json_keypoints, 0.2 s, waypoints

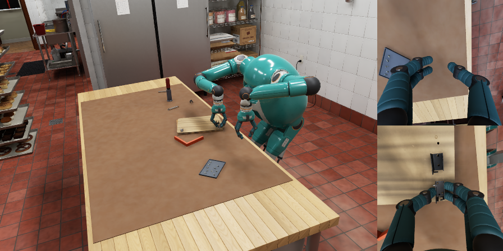R 400 37 792, 0 0 -100, -96 29 0, 12, tips 0 -15 145, 12 14 146, -12 14 146. L 410 399 893, 0 0 -100, -96 27 0, 29, tips 0 24 145, 12 -22 146, -12 -23 146. Base. Camera 1119 1621 1669, -27 -85 -45, -94 34 -7
{"right": {"points": [400.4, 36.6, 911.7, 415.4, 32.1, 791.6, 384.6, 41.2, 791.7], "thumb": [0.0, -15.0, 145.3], "index": [11.5, 14.3, 146.3], "middle": [-11.5, 14.2, 146.2]}, "left": {"points": [410.0, 398.8, 1013.0, 386.7, 405.4, 892.9, 434.1, 392.0, 893.1], "thumb": [0.0, 23.9, 145.5], "index": [11.5, -22.3, 146.4], "middle": [-11.5, -22.7, 146.4]}, "base": [0.0, 0.0, 0.000]}

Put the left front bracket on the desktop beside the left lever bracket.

{"right": {"points": [399.1, 37.1, 910.7, 408.3, 34.3, 790.7, 389.1, 40.0, 790.7], "thumb": [0.0, -4.4, 141.1], "index": [11.5, 7.0, 143.9], "middle": [-11.5, 5.1, 143.3]}, "left": {"points": [410.1, 398.7, 1013.2, 386.6, 405.1, 893.2, 434.1, 391.7, 893.3], "thumb": [0.0, 23.8, 145.5], "index": [11.5, -23.2, 146.3], "middle": [-11.5, -22.8, 146.4]}, "base": [0.0, 0.2, 0.000]}
